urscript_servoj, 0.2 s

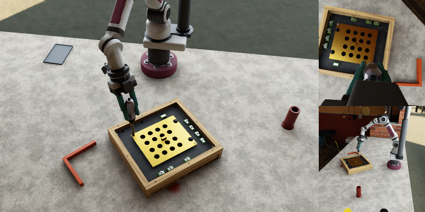R joints 12 27 99 10 53 -86, 459 -23 174, 24 25 -94, 70 -71 -1, 29. Camera 1135 170 966, -67 -10 -73, -15 99 0
servoj([0.2032, 0.4754, 1.7252, 0.1724, 0.9179, -1.5055])
rq_move(162)

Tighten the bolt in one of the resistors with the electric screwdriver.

servoj([0.2034, 0.4700, 1.7220, 0.1669, 0.9268, -1.5048])
rq_move(255)
